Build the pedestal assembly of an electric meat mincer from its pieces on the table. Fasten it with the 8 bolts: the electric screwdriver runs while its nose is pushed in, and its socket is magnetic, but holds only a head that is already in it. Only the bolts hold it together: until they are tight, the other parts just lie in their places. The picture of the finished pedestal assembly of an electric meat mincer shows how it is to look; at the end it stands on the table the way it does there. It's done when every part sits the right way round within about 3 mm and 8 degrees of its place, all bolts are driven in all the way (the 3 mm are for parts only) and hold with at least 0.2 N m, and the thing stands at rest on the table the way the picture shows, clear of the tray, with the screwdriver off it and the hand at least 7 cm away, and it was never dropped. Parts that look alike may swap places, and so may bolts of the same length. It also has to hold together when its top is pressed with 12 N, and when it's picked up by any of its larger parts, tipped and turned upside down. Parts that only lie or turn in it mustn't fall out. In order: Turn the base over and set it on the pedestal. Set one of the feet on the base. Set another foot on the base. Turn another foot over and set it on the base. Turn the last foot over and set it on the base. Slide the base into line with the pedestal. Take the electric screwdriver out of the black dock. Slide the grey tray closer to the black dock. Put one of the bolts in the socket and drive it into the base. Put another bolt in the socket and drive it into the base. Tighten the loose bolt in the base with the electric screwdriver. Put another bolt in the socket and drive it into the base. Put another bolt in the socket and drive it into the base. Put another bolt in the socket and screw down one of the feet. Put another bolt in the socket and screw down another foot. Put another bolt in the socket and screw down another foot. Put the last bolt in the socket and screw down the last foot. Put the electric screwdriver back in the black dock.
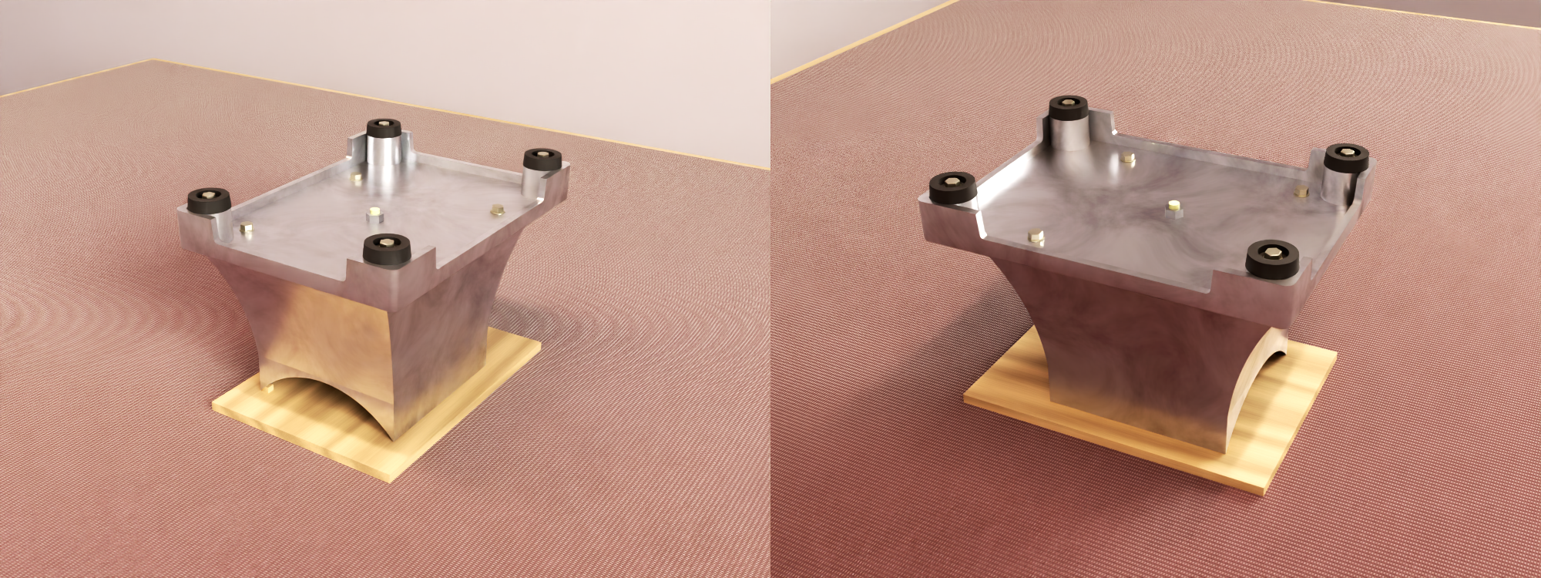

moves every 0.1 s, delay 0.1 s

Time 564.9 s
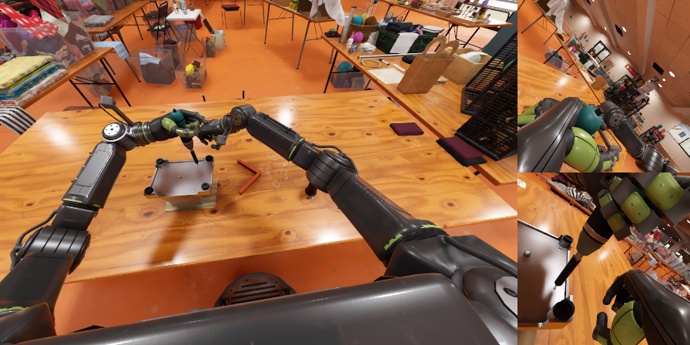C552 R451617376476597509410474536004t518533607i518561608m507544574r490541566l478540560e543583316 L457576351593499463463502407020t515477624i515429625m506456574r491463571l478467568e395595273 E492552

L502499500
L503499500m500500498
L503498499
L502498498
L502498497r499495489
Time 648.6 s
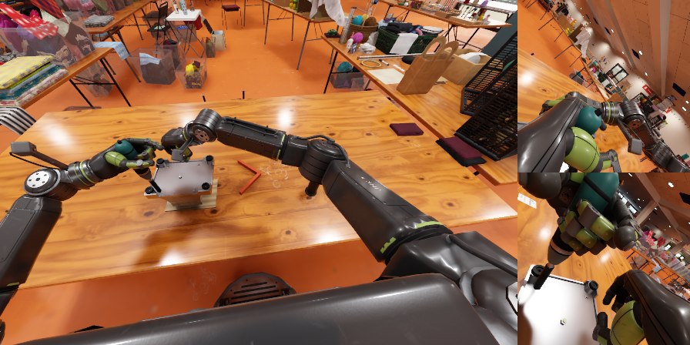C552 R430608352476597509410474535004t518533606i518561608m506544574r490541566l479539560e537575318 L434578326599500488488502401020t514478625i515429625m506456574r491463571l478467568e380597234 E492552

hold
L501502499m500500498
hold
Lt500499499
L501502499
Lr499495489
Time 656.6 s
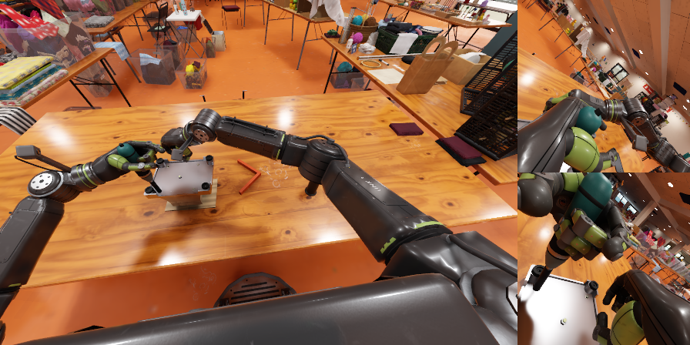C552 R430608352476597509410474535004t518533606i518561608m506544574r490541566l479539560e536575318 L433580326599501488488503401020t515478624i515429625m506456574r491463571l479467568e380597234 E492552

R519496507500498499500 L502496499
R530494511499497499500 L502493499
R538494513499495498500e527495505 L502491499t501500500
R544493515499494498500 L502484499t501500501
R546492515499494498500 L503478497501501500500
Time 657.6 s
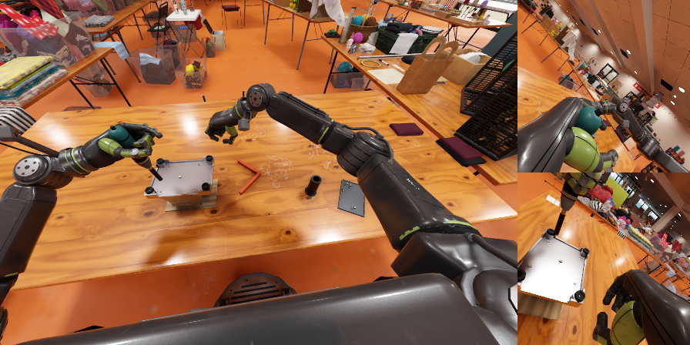C552 R466603366482598503404481520004t518533606i518561608m506544574r490541566l479539560e560572321 L438566324598501482482511402020t515478624i515429625m506456574r490463571l478467568e380595238 E492552

R550501513499494498500 L533487489516510502500
R550502512499494497500 L533491486516510503500
R548502511499494497500 L533494485516510503500
R547503509499495497500 L534499486517510504500
R547504507499495497500 L535503486517509504500t500499500m500500498
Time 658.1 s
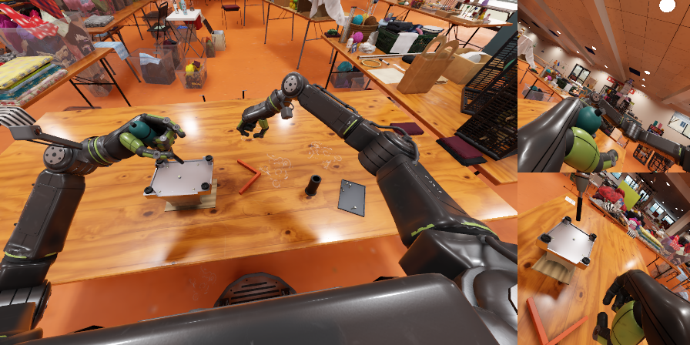C552 R494604374486599499401486508004t518533606i518561608m506544574r490541566l479539560e572571319 L457561317592514465462540416020t515478625i515429625m507456574r490463571l478467568e386600249 E492552

R548506505500495498500 L537505484516509504500
R548507503500495498500e517497495 L537508483516509504500m499500498
R547508501499495498500 L537513482517509505500
R546508500500495497500 L537517482517509506500t499500500
R544511496500495497500 L538520480516509506500
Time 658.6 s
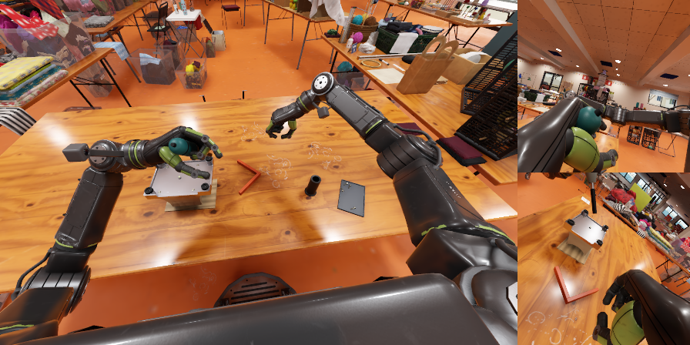C552 R520608376490599497400490499004t518533606i518561608m506544574r490541566l479539560e581571316 L476568308584533456446559440020t515478624i515429625m506456574r490463571l478467568e395607257 E492552

R543512493500496498500 L538521479516509506500e515507511
R544515492500496498500 L539522479516509506500
R545516491500496498500 L539524480515508506500m500500499
R545517489500497498500 L536528480514508506500
R544519487501497498500e520502486 L534530480513508506500
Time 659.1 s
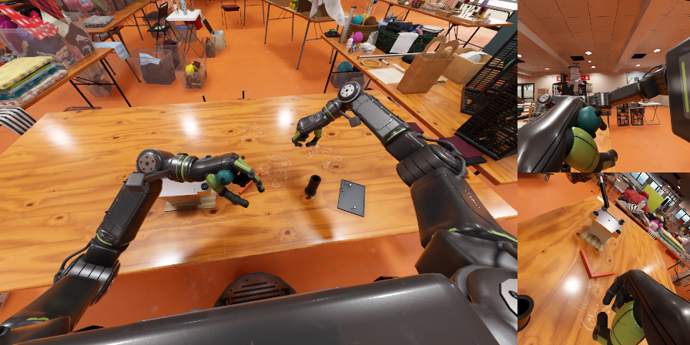C552 R544616373494600497401494491004t518533606i518561608m506544574r490541566l479539560e591573310 L497582298572553455431565468020t514478624i515429625m506456574r490463571l478467568e405611263 E492552

R540520486501497498500 L533529481513507506500
R538520485501498498500 L531527483513506505500t501500500l501492484
R538521481501498498500 L528525485512506505500m501500498
R539520480501498498500 L522520487510505504500
R538520481501498498500 L514513490507503503500l500492484
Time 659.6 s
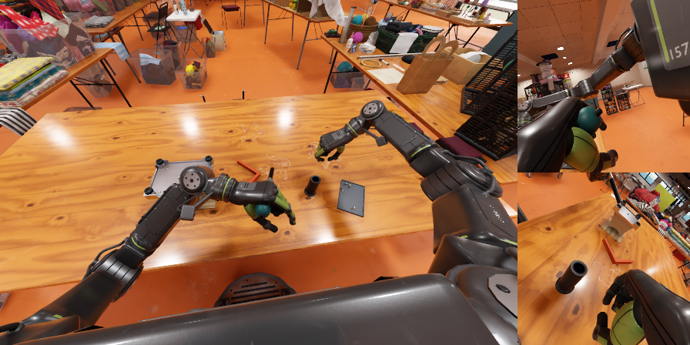C552 R566629365497600499401497487004t518533606i518561608m506544574r490541566l479539560e602576301 L514598289560569459423563492020t515478625i515429625m506456574r490463571l479467568e415615265 E492552

R535520482501498499500 L507507493504502502500
R529519485500498499500 L502502496
R523516488
R516512491500499499500 Lm499500498
R509506494 Lt500499499
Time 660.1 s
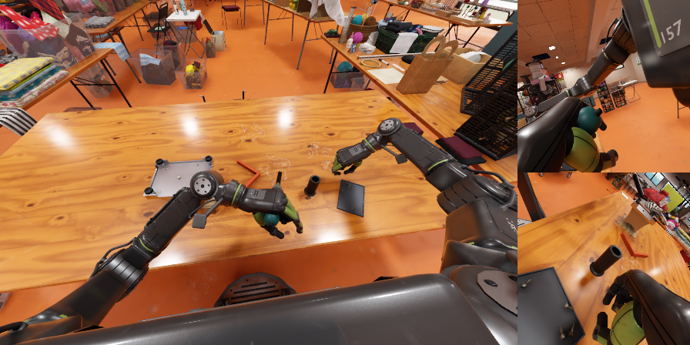C552 R583639358499600499401499484004t518533606i518561608m506544574r490541566l479539560e609578293 L517602287558572461421561496020t515478625i515429625m507456574r490463571l479467568e418616266 E492552

R503502497501500499500
Lt500499500l499492484
hold
R499498499
Lm500500499l500492484
hold
Lt499500500
hold
hold
Lm501499498
Lt500501500
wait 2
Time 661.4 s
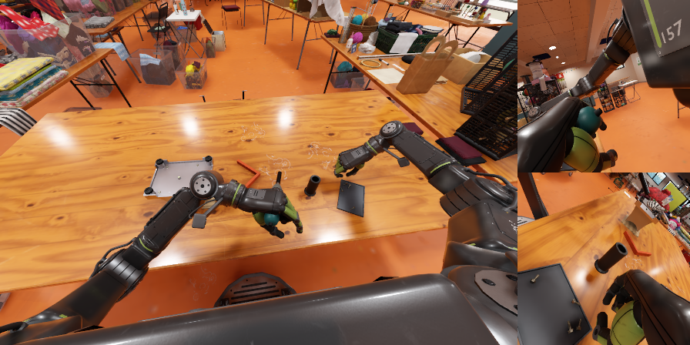C552 R584640357500600500401500484004t518533606i518561608m506544574r490541566l479539560e610578292 L517602287558572461421561496021t514478624i515429625m507456574r490463571l478467568e418616266 E492552

Lt501500500
Lr500495489
Lm499500499
hold
hold
Lt500499500m500500498
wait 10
Lt499499501r499495489
hold
hold
hold
hold
hold
Lt500499499
Lt501499499
hold
hold
Ll500492484
hold
hold
hold
Lt500501500
hold
Rt500501500i500499500 Lm501500498
R499502496t500502500i500498499
R498507491t500506498i501494497m500500498r500500498l500501498e505500495
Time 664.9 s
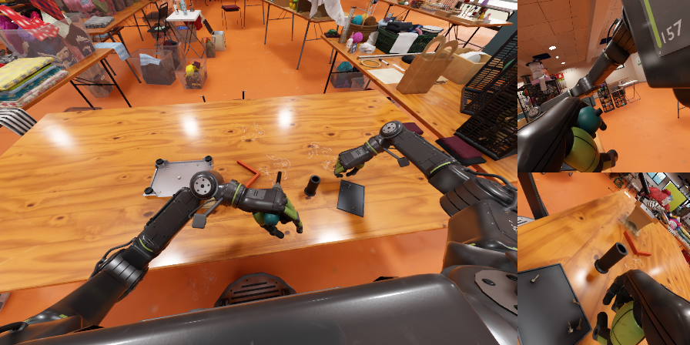C552 R584640357500600500401500484004t518533606i518561608m506544574r490541566l479539560e610578292 L517602287558572461421561496020t515478624i515429625m506456574r490463571l479467568e418616266 E492552

R499513485t501510495i502490495m500500497r500500497l500500497 Lm500500498
R500516481499500500500t502514492i503487492m500500497r500500497l501500497
R500516484t501509495i501492496m500500497r500500497l501500497
R499514491t502510495i502491496m500500497r500500497
R498510495t502511494i502490495m500500497r500500497l500500498 Lt500499500
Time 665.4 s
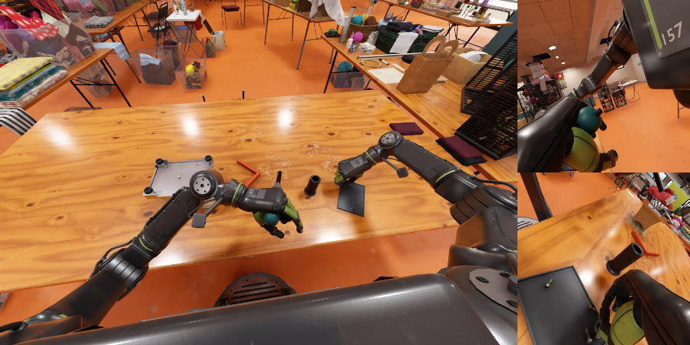C552 R584647350500600499401500484000t518542603i519553604m507544571r490541562l479539556e613579287 L517601287558572461421561496020t515478624i515429625m507456574r490463571l479467568e417616266 E492552

R498507496t502513493i503488494m500500497r500500497l500500498 Lm499500498
R499504494t502514492m500500497l500500498 Lr500494489
R500501492i503487493m500500497r500501498l500501498
R501499491t502515491i503487492m500500497
R501499490r499501498l500501499
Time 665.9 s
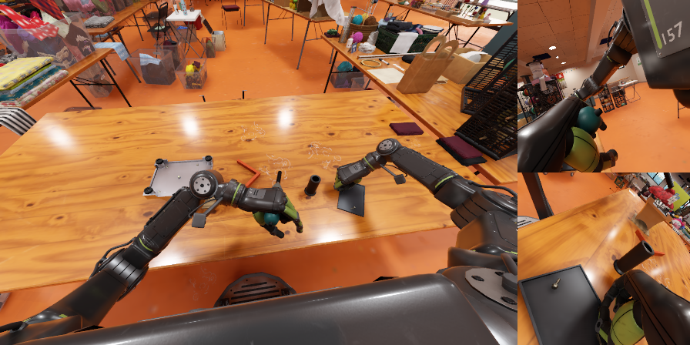C552 R584651347500600499401500484000t518542605i519552606m507544566r490541558l479540553e614580285 L517601287558572461421561496020t515477624i515429625m506456574r491463571l479467568e418616266 E492552

R501499490i503486491m500501498r499501499l500501499
R501500491
R501500491r500502499l500501499
R500500491 Lm500500499r499495489
R500499491
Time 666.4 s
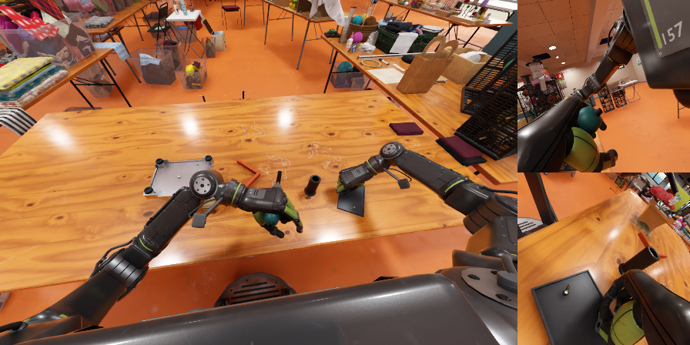C552 R585651343500600499401500484000t518542605i519552606m507545563r490542556l478541551e617579282 L517601287558572461421561496020t515477624i515429625m506456574r491463571l479467568e418616266 E492552

R501498491 Lm501500499
R500494493t502513491i503488492m500500501r500499501l500500501
R499488496t501507496i501494497m500499505r500498504l501498503 Lt500501500
R499484500500499500500t500494501i499506500m500499509r500498507l501497505 Lm500500498
R498483503500496501500t500491502i499509501m500499506r500498508l500499504
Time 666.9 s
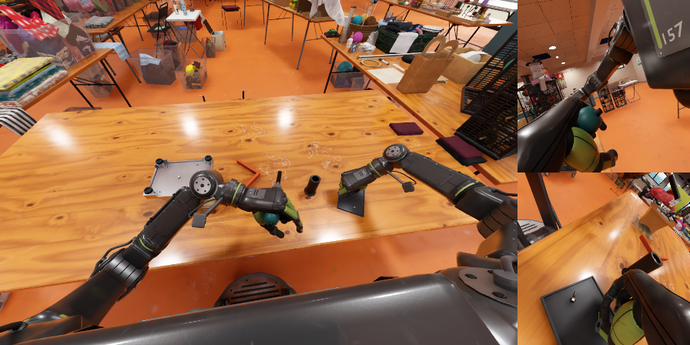C552 R585649340500600499401500484000t518542605i519552606m507544564r490542557l478541552e619576279 L517601287558572461421561496020t515478624i515429625m507456575r490463571l479467568e417616266 E492552

R496483508500491502500l500499503
R494484514500486502500t499495500m499500502 Lt500499500
R493486514499485502500r500500501l500500502
R494489510499488502500m500500502r500500501l501500502
R497493505500493501500m500500502
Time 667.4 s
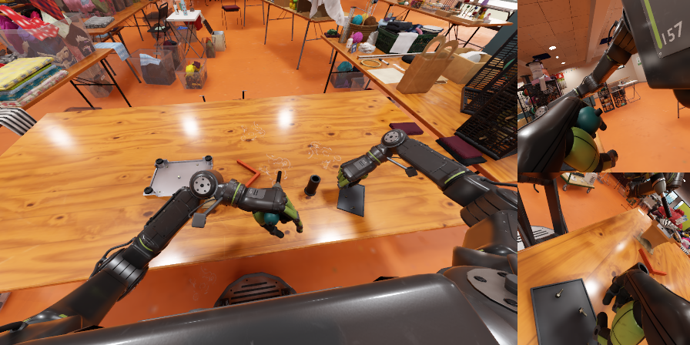C552 R583641345496600499406496466004t517533606i518561608m506543572r490540565l478539557e614577286 L517601287558572461421561496020t515478624i515429625m506456574r490463571l479467568e417616266 E492552

Rm500500502l500500502 L499498498
Rl500500501 Lm499499498l499492484
R499499499
hold
hold
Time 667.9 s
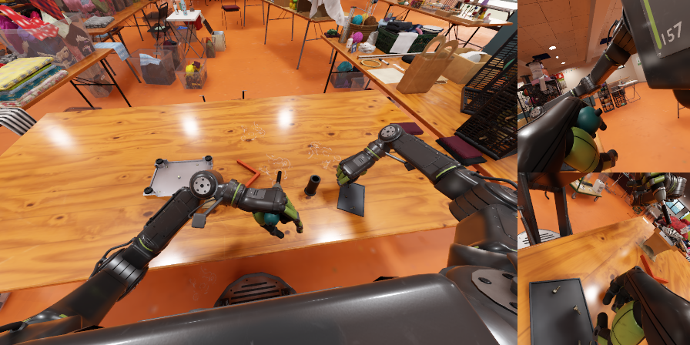C552 R583640346496600498408495460004t517533606i518561608m506543574r490540566l479539559e612578289 L517601287558572461421561496020t515478624i515429625m506456574r490463571l478467568e417616266 E492552

R499498499 Ll500492484
hold
hold
Lt500500501m500500498l500492484
hold
Lm501500499
Lt500499500
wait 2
Lt500499499m500500498
hold
Lt500499499
hold
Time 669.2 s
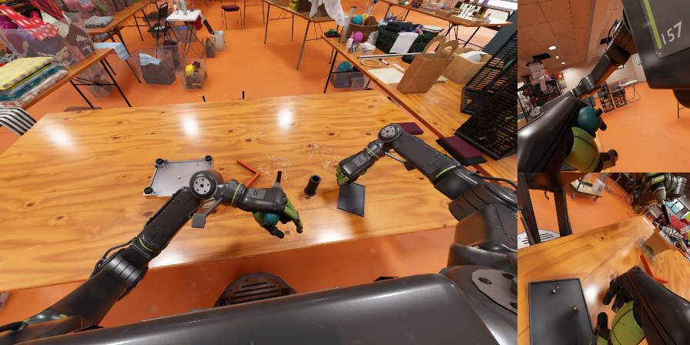C552 R583640347496600498408495460004t517533606i518561608m506543574r490540566l479539559e612578289 L517601287558572461421561496019t515477624i515429625m507456574r490463571l479467568e417616266 E492552

hold
Lm499500498r500494489
hold
hold
hold
Lt500500501
hold
hold
Lm500500498r499495489
hold
hold
Lm501500499
Lt500500499
hold
hold
Lm500500498
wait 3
Lm499500498
Lt500500501
hold
Ll499493484
hold
hold
Ll500492484
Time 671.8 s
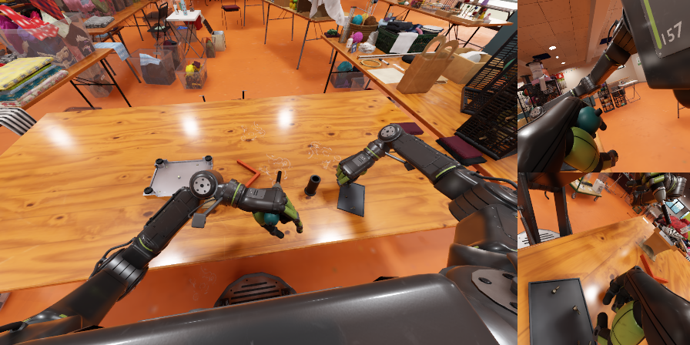C552 R583640347496600498408495460004t517533606i518561608m506543574r490540566l479539559e612578289 L517601287558572461421561496021t515478625i515429625m506456574r490463571l478467568e417616266 E492552

hold
Lm500499498
Lt500499499
Lm501499499
hold
Lt500499500
Lm500500498l500492484
hold
hold
hold
Lt500501500
Lm499500498
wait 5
Lm500500498
hold
hold
Lm501500498
Lt500499501
Lr500494489
hold
Lm500501499
hold
Lt500499499
hold
Lm499500498r499495489
hold
Ll499493484
R499499498500499500500
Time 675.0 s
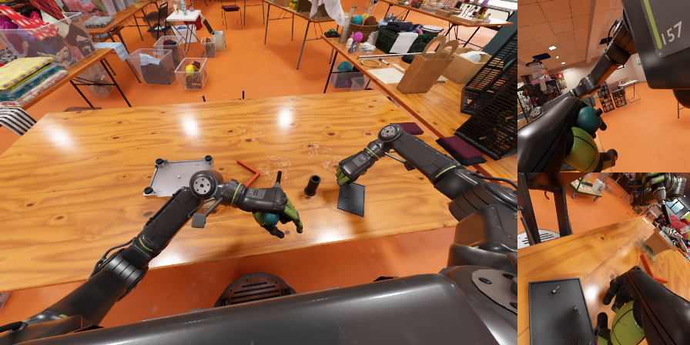C552 R583640347496600498408495460004t517533606i518561608m506543574r490540566l479539559e612578289 L517601287558572461421561496019t515477624i515429625m506457574r490463571l479467568e417616266 E492552

R500502496500496500500
R500506494500492500500 Lt500501500l500492484
R501510492500488500500e495501506
R502513490500486500500 Lm500499498
R502513490500486500500
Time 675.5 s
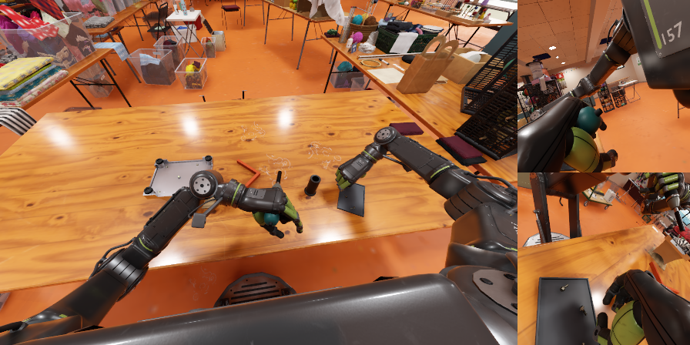C552 R583644344496600497415495448004t517533606i518561608m506543574r490540566l479539559e611578290 L517601287558572461421561496020t515478624i515429625m506457574r490463571l478467568e417616266 E492552

R502514490500487499500
R502512493500491499500
R500510496500495500500 Lm501500499
R499508498
R500507499
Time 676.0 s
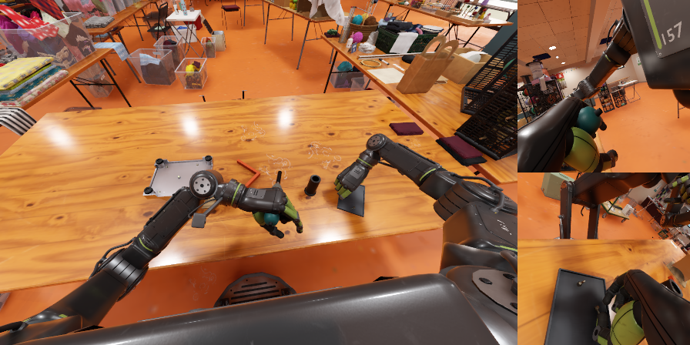C552 R584651341496600497425495434004t517533606i518561608m506543574r490540566l479539559e608581292 L517601287558572461421561496020t515478624i515429625m506456574r490463571l478467568e418616266 E492552

hold
R499500499
hold
Lt500499500m499500498
Lt500499501l500492484
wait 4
Lt500499499
hold
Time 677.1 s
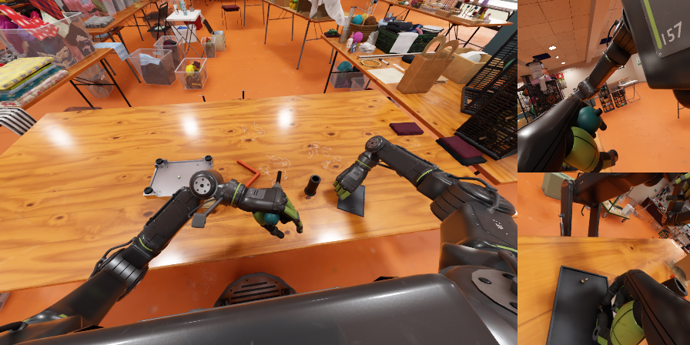C552 R584652341496600497425495434004t517533606i518561608m506543574r490540566l479539559e608582292 L517601287558572461421561496020t515477625i515429625m506456574r490463571l479467568e418616266 E492552

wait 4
Lm501499498
hold
hold
Lt500501500
hold
hold
Lm499500498
hold
hold
hold
Lr500495489
hold
hold
hold
R499499499 Lt500499500
R499500499
R499502499 Lt500499501
R499502499
R499502499 Lm500501499
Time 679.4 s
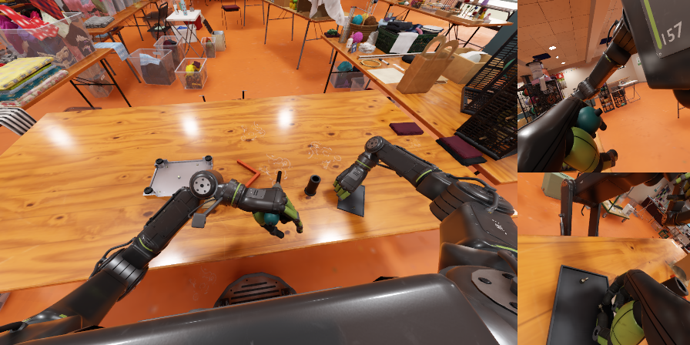C552 R584653341496600497425495434004t517533606i518561608m506543574r490540566l479539559e607582292 L517601287558572461421561496020t515478624i515429625m506456574r491463571l479467568e418616266 E492552

hold
R499502499
Rt501505499i501495498m500500499r500500498l500500499 Lt500499499m501500498
Rt501510497i501491496m500500497r500500497l501500497 Ll499493484
Rt502511495i502489495r500500497 Lr499495489
R500501498t501508497m500500497r500500497l501501497
